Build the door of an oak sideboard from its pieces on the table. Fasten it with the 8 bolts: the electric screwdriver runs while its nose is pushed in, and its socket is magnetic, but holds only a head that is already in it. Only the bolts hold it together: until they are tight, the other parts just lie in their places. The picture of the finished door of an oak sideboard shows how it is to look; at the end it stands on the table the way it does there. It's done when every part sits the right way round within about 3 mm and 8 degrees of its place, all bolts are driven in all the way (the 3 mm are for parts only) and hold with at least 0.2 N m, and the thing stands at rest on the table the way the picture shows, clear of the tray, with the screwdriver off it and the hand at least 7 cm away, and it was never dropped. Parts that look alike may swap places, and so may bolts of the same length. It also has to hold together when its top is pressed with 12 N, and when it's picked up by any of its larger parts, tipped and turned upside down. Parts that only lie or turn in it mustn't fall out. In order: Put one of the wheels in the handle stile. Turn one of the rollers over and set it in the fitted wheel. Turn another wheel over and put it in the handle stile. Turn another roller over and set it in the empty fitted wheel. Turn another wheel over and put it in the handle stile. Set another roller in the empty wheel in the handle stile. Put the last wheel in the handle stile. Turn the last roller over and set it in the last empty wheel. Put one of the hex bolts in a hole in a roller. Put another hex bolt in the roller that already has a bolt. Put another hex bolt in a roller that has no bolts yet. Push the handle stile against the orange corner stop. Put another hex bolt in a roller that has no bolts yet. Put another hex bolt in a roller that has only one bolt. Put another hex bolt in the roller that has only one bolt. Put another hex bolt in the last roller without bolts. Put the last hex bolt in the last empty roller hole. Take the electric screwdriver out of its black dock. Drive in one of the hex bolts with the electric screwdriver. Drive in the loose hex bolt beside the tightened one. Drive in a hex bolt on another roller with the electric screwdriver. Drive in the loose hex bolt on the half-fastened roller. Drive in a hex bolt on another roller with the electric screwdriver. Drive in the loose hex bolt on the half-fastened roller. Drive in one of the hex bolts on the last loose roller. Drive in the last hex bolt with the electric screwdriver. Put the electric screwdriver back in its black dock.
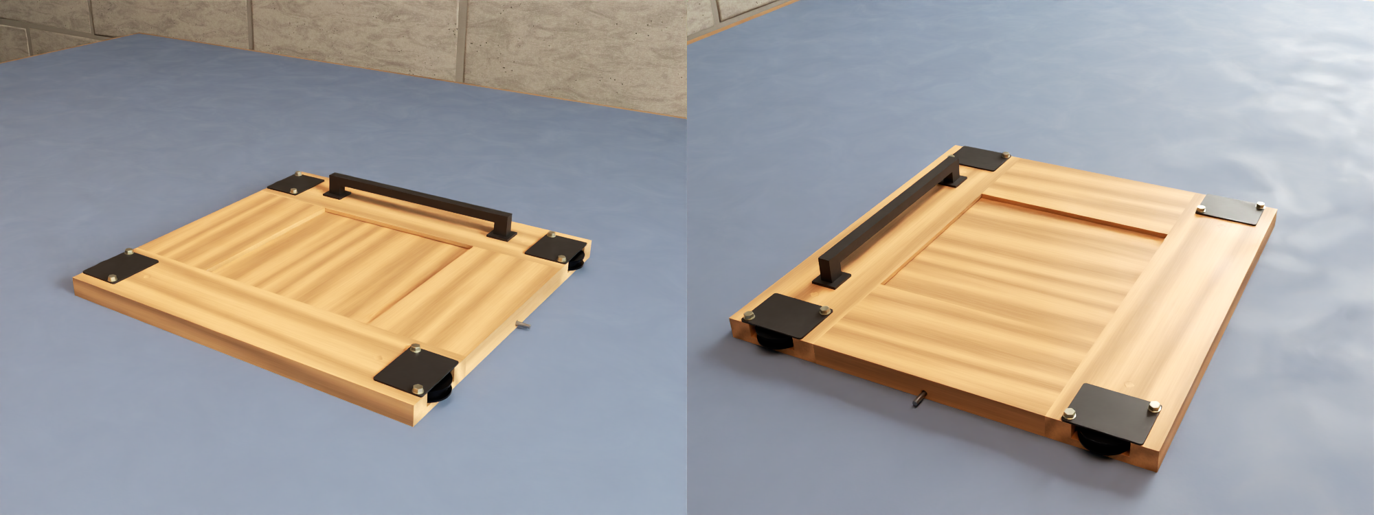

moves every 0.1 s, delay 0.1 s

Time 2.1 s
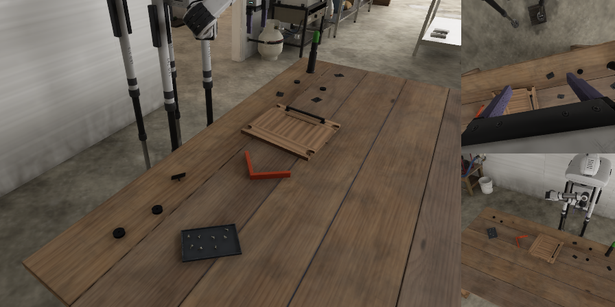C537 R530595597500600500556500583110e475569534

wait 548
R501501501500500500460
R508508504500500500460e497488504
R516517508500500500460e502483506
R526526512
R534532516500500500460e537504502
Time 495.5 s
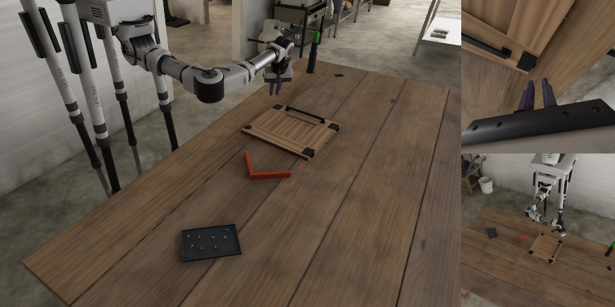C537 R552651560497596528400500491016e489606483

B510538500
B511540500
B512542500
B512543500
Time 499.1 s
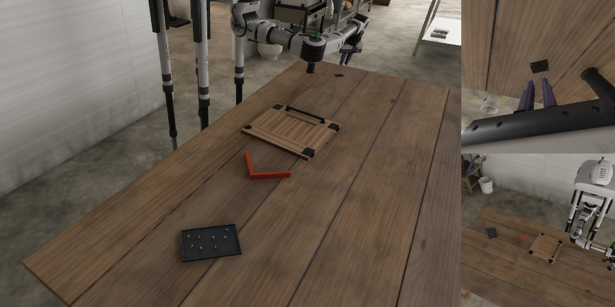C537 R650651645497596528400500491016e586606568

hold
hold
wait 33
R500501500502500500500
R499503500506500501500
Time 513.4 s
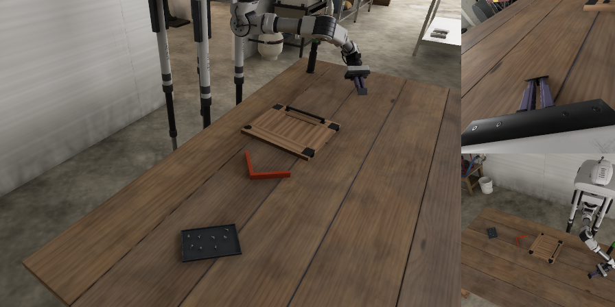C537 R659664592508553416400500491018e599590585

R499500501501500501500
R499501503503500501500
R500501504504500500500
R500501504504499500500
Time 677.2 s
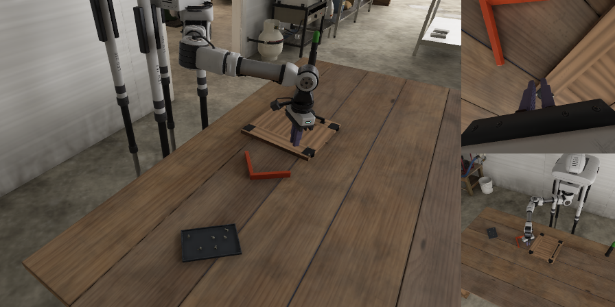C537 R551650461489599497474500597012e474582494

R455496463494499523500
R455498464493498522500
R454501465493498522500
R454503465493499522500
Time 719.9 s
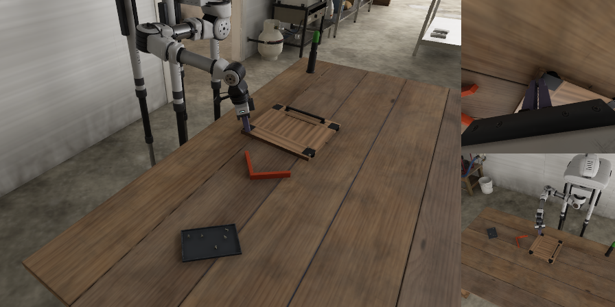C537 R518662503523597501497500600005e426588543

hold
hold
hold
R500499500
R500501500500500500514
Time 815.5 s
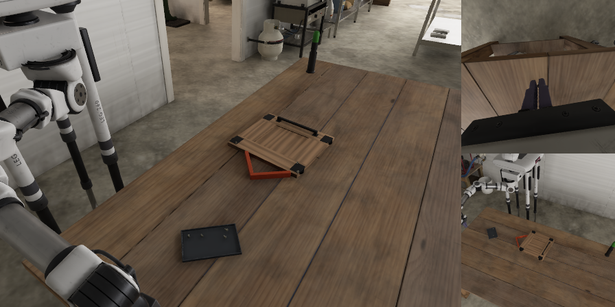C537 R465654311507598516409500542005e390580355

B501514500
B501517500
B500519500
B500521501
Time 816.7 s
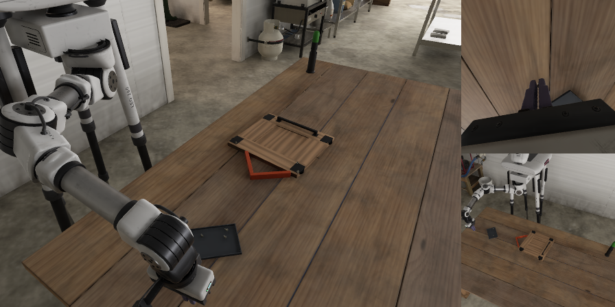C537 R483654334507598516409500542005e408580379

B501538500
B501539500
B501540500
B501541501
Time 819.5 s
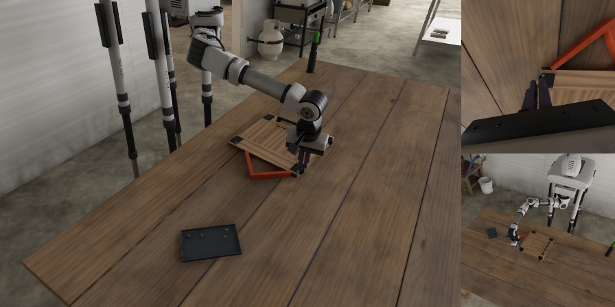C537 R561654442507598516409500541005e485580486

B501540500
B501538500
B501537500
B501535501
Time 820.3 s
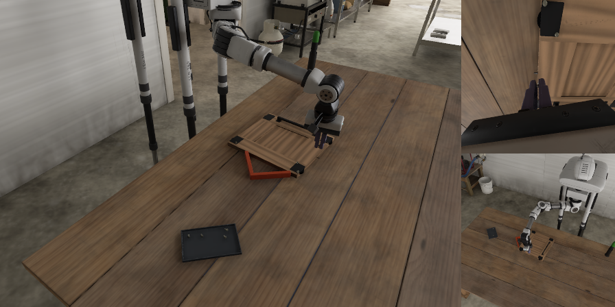C537 R578654466507598516409500541005e502580509

B500526501
B501524500
B501521500
B501519500
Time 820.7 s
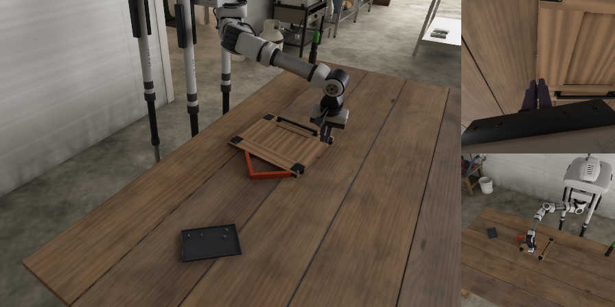C537 R585654475507598516409500541005e508580518

B500517500
B500515500
B500513500
B500511500
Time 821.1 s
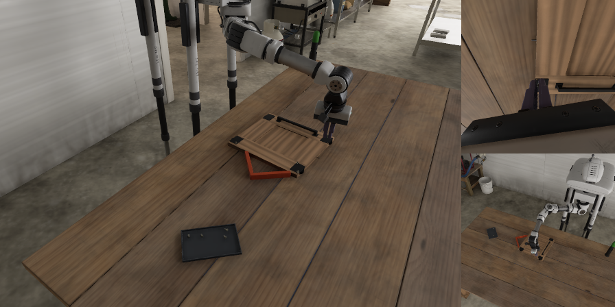C537 R588654480507598516409500541005e511580522

B500508500
B500506500
hold
hold
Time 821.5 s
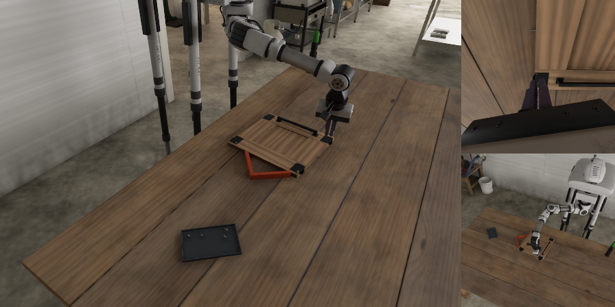C537 R590654483507598516409500541005e513580525

hold
hold
hold
hold
hold
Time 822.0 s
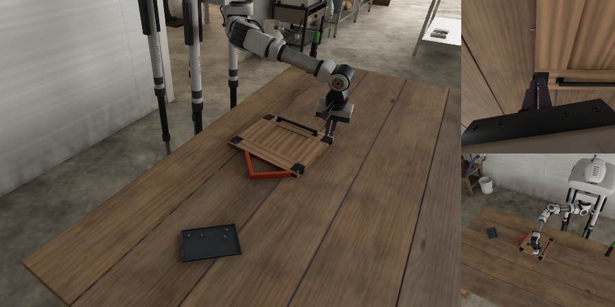C537 R590654483507598516409500541005e513580525

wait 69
R500503499
R498511497
R498516496501500500500
R498516497
R500511498
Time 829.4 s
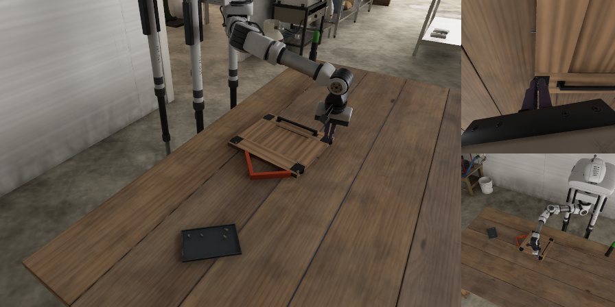C537 R590658482507598517409499541005e514583525

R500508500
R500505500
R500504500
hold
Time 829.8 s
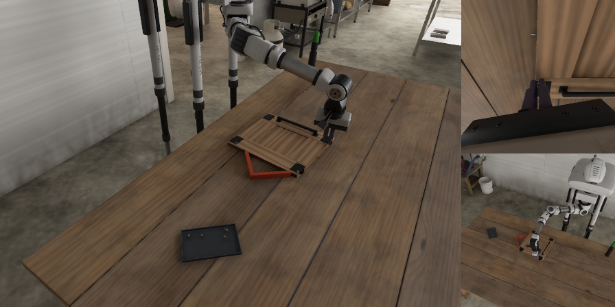C537 R590661482507598517409500541005e514584524

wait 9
R500502499
R501501499
R502501499
hold
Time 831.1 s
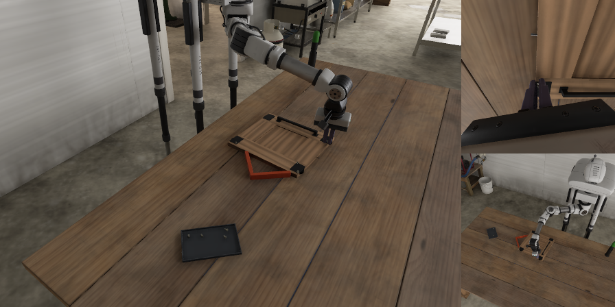C537 R590661482507598517409500541005e515585524

hold
R500499501
hold
R499500501
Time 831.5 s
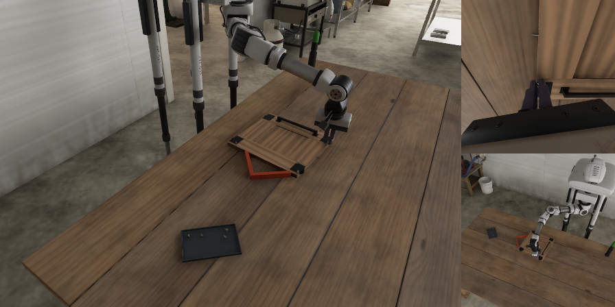C537 R590662482507598517409500541005e515584524

hold
R499501500
hold
R499500499
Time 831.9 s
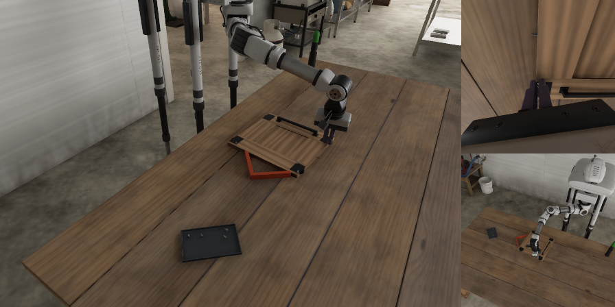C537 R590662482507598517409500541005e515585524

R500500499
hold
R501500499
hold
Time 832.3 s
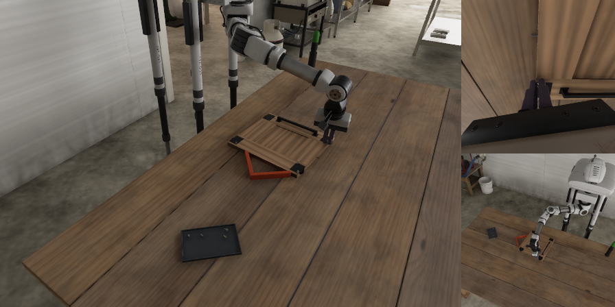C537 R590662482507598517409500541005e515585524

hold
R501500500
R501500501
R500500501
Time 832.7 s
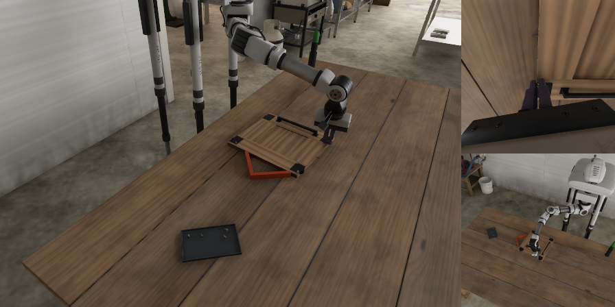C537 R590662481507598517409500541005e515585524

hold
hold
hold
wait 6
R500501500500496500500
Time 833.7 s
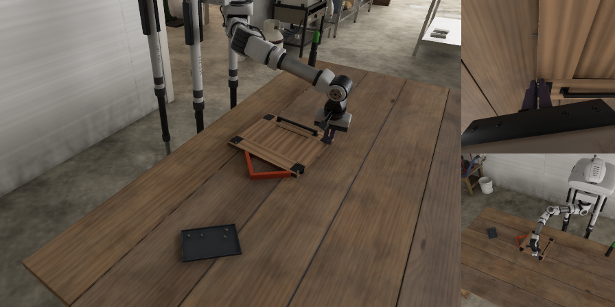C537 R590662481507598517409500541005e515585524

R500502500500491500500
R501503500500488500500
R501502500500487500500
R501501500500488500500
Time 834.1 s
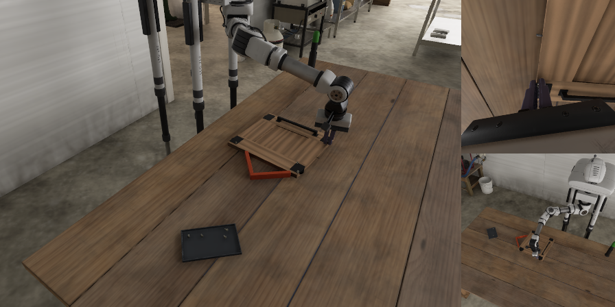C537 R590662481505598518404500529005e517586524

R502501499500488500500
R502501500500488500500
R502501501500488500500
R501501501500488499500
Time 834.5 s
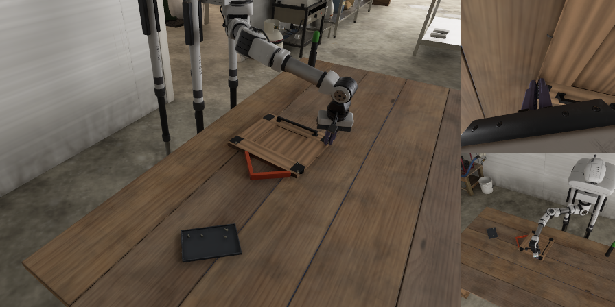C537 R590662481501598519401499512005e520587525

R501501502500488499500
R501501502500488500500
R500501502500488500500
R500501501500488500500
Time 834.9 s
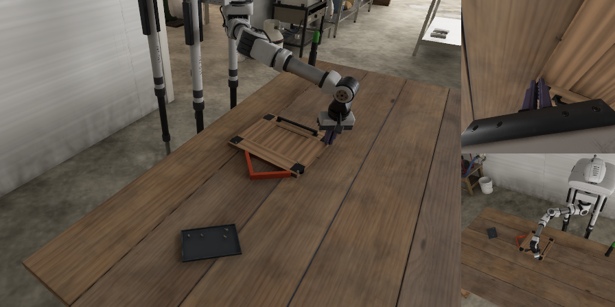C537 R591662482499598518400500495005e521587525

R500501500501488500500
R500501500501488500500
R500501499500488500500
R500501499500488500500
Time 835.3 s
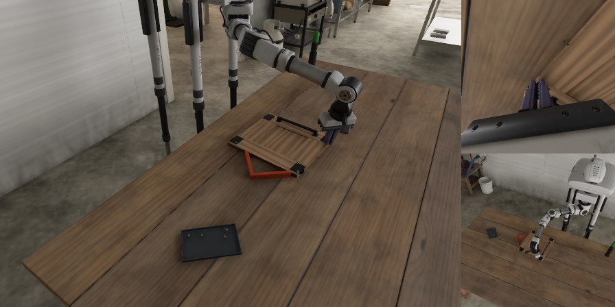C537 R591662482496598519403500478005e523588525

R501501499500488500500
R502501499500488500500
R502501500499488500500
R502501500499488500500
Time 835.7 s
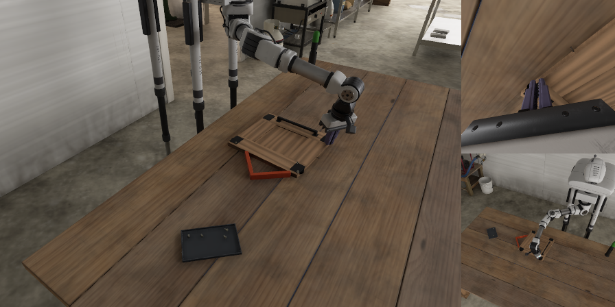C537 R591662481493598518407500463005e525588525

R502501500500488500500
R501501500500488500500
R500502501500489500500
R500501501500492499500
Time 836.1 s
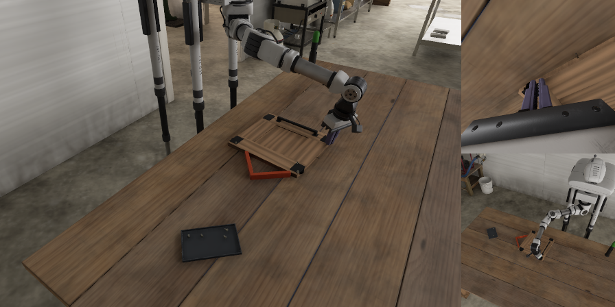C537 R591662482489598516416500446005e527588526

R500501500
hold
hold
hold
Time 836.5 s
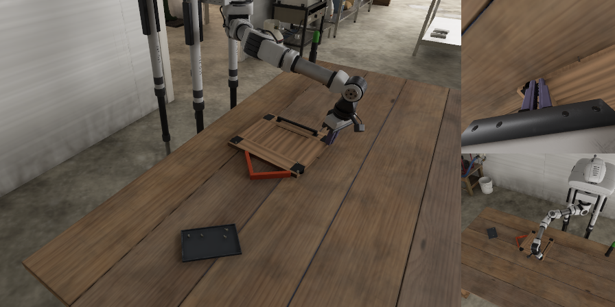C537 R591662482489598516419500442005e526588526

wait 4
R500501500500505500500
R500502500500513500500
R500502500500519500500
R499502499500521500500
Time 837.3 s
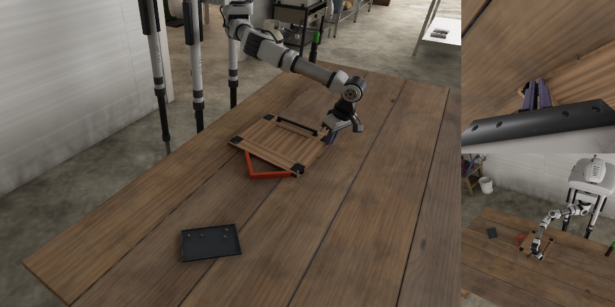C537 R591662482491598517413500451005e525588525

R499502499500521500500
R499502500500520500500
R499502500499520501500
R499502500499521501500
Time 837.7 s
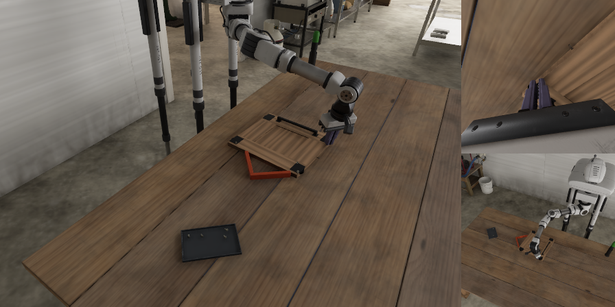C537 R591662481496598519402500478005e523588525

R499502500500521500500
R499502500500521500500
R499502500500520500500
R499502500500520500500
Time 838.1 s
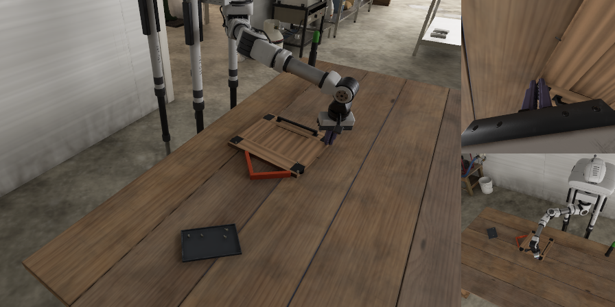C537 R590662481501598518400500508005e519587525

R499501500500521500500
R499501500500521500500
R499501501500521500500
R499502501500520500500
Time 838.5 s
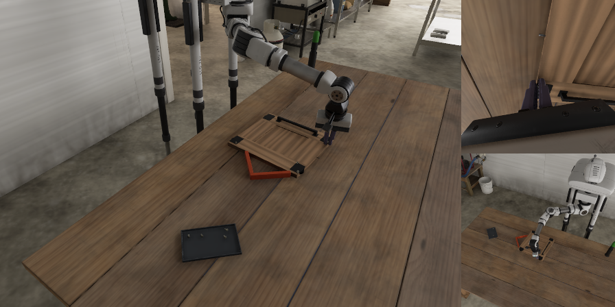C537 R590662481507598517407500536005e515585524

R499502501500520500500
R499502501501520500500
R499502501501520500500
R499502501500520501500
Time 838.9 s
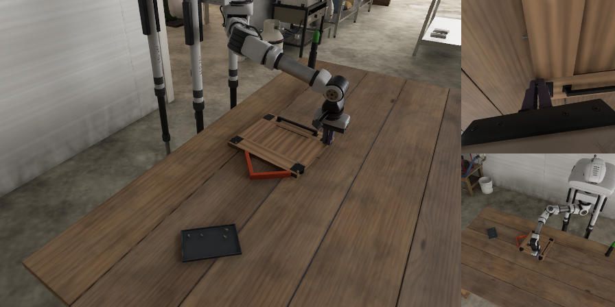C537 R590662482512598515421500561005e511584524

R499502501500521501500
R500502501500521500500
R500502501501520500500
R500501501501520500500
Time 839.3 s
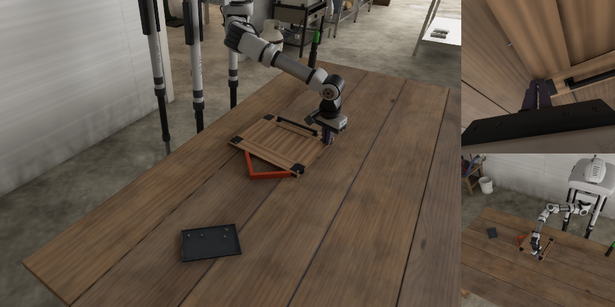C537 R589662482515598510442500582005e508581525

R500501501500520500500
R500501502500520500500
R500501502500520500500
R500501502500520500500
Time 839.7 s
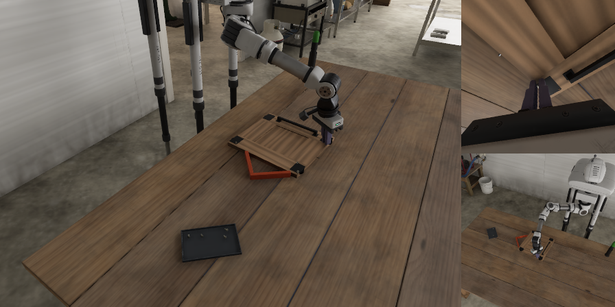C537 R589662482518598506468500595005e506577526

R500501502500520500500
R500501502501520500500
R501501501501515500500
R501500501
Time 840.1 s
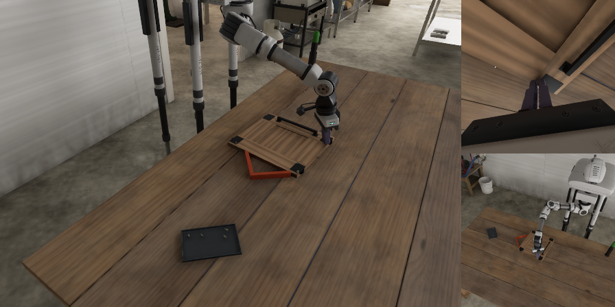C537 R589662483519598501496500600005e506573526

R501499501500502500500
R500498501
hold
hold
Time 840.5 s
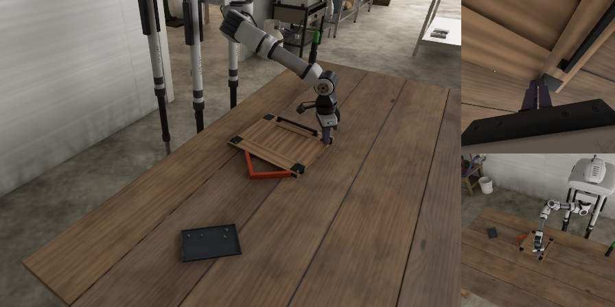C537 R589662483518598500500500600005e506573527

hold
hold
hold
hold
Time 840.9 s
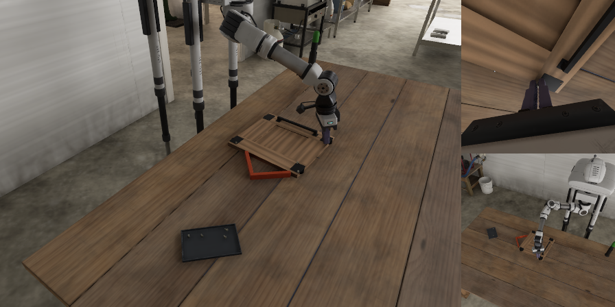C537 R589662483518598500499500600005e506573527

hold
hold
hold
hold
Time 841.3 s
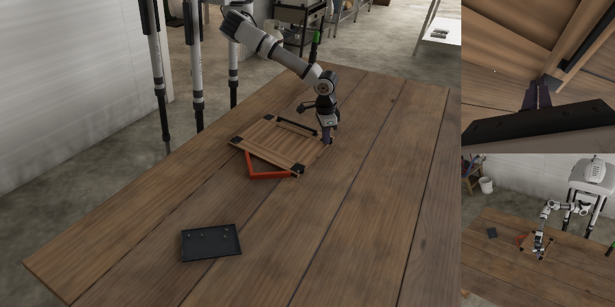C537 R589662483518598500499500600005e506573527

R500500500
R500501501500500500514
R500501501500500500507
hold
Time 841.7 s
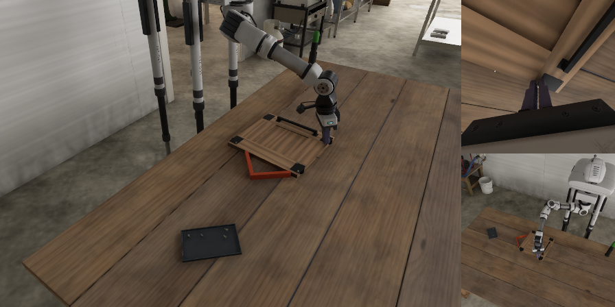C537 R589662483518598500499500600005e506573527

hold
hold
hold
hold
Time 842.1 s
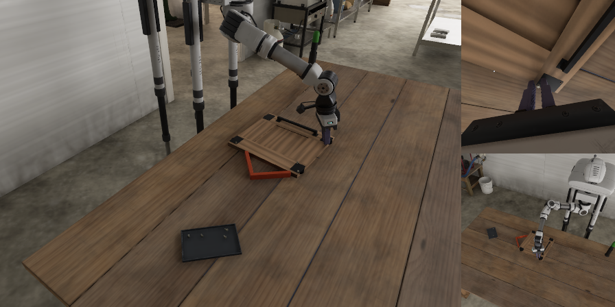C537 R589663483518598500499500600012e506573527

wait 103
R500497500
R500490500
R500485501500499500500
R501484502500496501500
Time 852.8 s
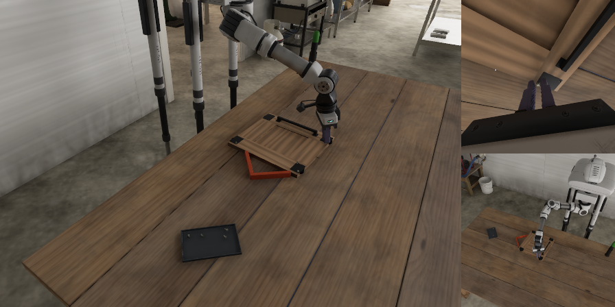C537 R589659483518598500499500600012e505571527

R503485506500490503500
R506487513500481505500
R507490519499473507500
R509491522497466508500
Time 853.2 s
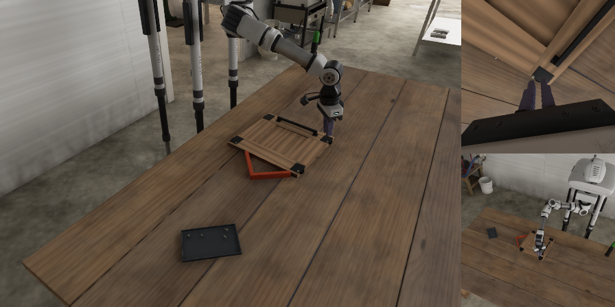C537 R591654488512599503475500597012e508569528

R510492524496463509500
R509493525495463509500
R509495525494463508500e511495502
R509496525493463506500e505501500
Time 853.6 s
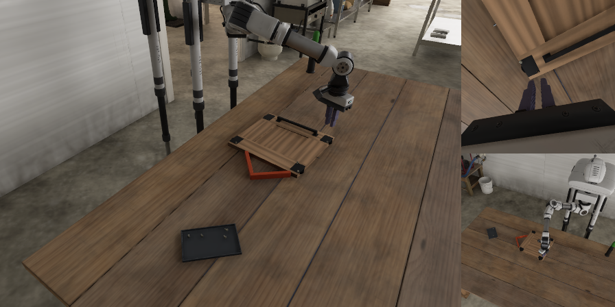C537 R595651498499600499429500571012e514566529

R509497525493463505500
R508497525492463505500e499504499
R509496525491462504500
R508498525490463502500e496499500
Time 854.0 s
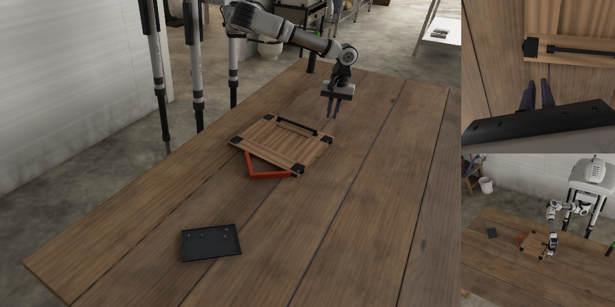C537 R598650508496599486403500524012e514566528

R509498525490463500500e492505498
R509498525491463499500e488508497
R510498525491463498500
R510498525491463497500
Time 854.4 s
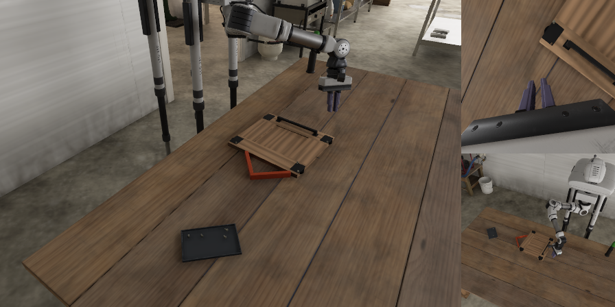C537 R602649519508596473404500471012e511567528

R509498526491463496500
R509499525492463495500
R509500525493462493500
R509501525494462492500
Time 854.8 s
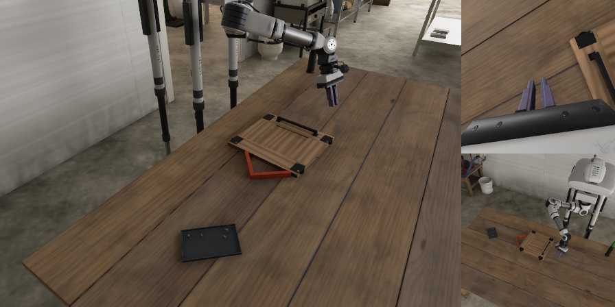C537 R606648529530591472432500426012e504567528

R509501525495463492500
R509501525497463491500
R508501525498463491500
R508501524499462490500
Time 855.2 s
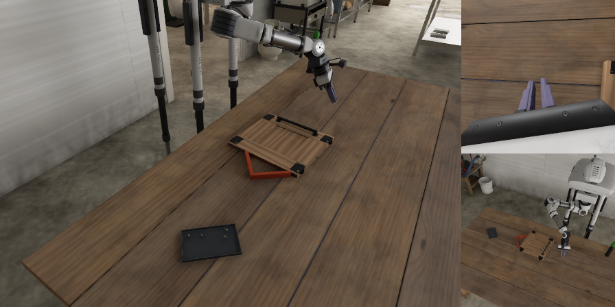C537 R610649539552585489479500402012e495572528

R509501524500462490500
R510500524501462490500
R510500524502463490500
R509499525504462490500
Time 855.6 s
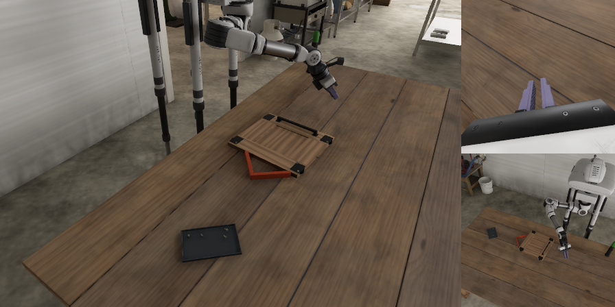C537 R613649549561577521532500405012e490584527

R509499526505462491500
R510499527506461492500
R510500527506462493500
R510500526507462494500
